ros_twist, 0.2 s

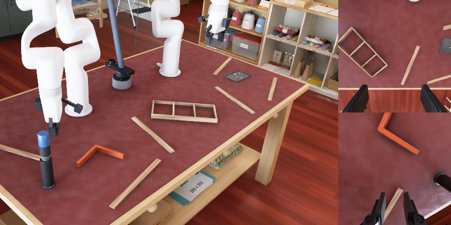R 287 -608 132, 0 1 -100, 74 -67 -1, 34. L 405 224 320, 0 0 -100, 0 100 0, 89. Camera 1329 -1255 915, -53 68 -51, 76 65 8

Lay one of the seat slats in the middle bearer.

right_twist: {linear: {x: -0.150, y: -0.135, z: -0.097}, angular: {x: 0.01, y: 0.00, z: -0.84}}
right_gripper: {position: 0.034}
left_twist: {linear: {x: 0.000, y: 0.000, z: 0.000}, angular: {x: 0.00, y: 0.00, z: 0.00}}
left_gripper: {position: 0.089}
